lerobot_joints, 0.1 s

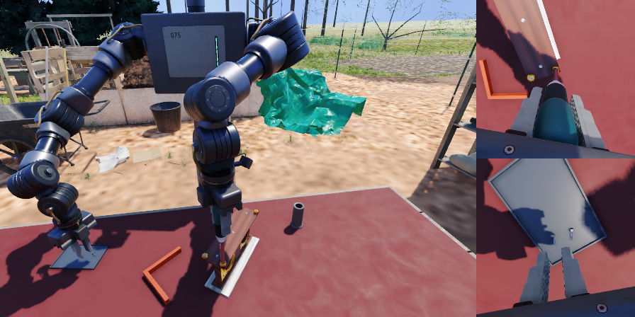R joints 51 28 -67 50 -68 -27 29, 550 -330 57, 0 0 -100, -95 32 0, 16. L joints 93 5 -120 59 -64 17 92, 635 131 270, 1 -1 -100, 82 58 0, 34. Torso joints 910. Base. Camera 1036 199 665, -88 -5 -48, -5 100 -2
{"right_j1.pos": 51.0, "right_j2.pos": 27.8, "right_j3.pos": -67.2, "right_j4.pos": 50.2, "right_j5.pos": -68.2, "right_j6.pos": -26.6, "right_j7.pos": 29.0, "right_grip.pos": 15, "left_j1.pos": 92.5, "left_j2.pos": 4.9, "left_j3.pos": -120.2, "left_j4.pos": 58.8, "left_j5.pos": -64.1, "left_j6.pos": 17.2, "left_j7.pos": 92.4, "left_grip.pos": 31, "t1.pos": 909.8, "forward.pos": 0.0, "left.pos": 0.0, "turn_left.pos": 0.0}

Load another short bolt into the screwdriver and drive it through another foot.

{"right_j1.pos": 51.0, "right_j2.pos": 27.9, "right_j3.pos": -67.2, "right_j4.pos": 50.3, "right_j5.pos": -68.2, "right_j6.pos": -26.6, "right_j7.pos": 29.0, "right_grip.pos": 15, "left_j1.pos": 92.6, "left_j2.pos": 4.6, "left_j3.pos": -120.2, "left_j4.pos": 58.8, "left_j5.pos": -64.6, "left_j6.pos": 17.3, "left_j7.pos": 92.5, "left_grip.pos": 22, "t1.pos": 909.7, "forward.pos": 0.0, "left.pos": 0.0, "turn_left.pos": 0.0}
